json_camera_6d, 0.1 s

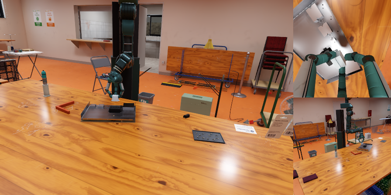R -204 -14 1187, -5 94 33, 84 -14 53, 30, tips 0 -27 152, 14 8 148, -23 13 151. Base. Camera 494, 5 -94 -34
{"arm": {"position": [-0.204, -0.014, 1.187], "rotation": [-0.544, -0.304, 0.782, 0.838, -0.144, 0.527], "gripper": 0.030, "thumb": [0.000, -0.027, 0.152], "index": [0.014, 0.008, 0.148], "middle": [-0.023, 0.013, 0.151]}, "base": [0.000, 0.000, 0.000]}

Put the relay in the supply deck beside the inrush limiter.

{"arm": {"position": [-0.204, -0.012, 1.187], "rotation": [-0.547, -0.308, 0.778, 0.836, -0.148, 0.529], "gripper": 0.015, "thumb": [-0.001, -0.019, 0.149], "index": [0.015, 0.008, 0.148], "middle": [-0.010, 0.011, 0.147]}, "base": [0.000, 0.000, 0.000]}
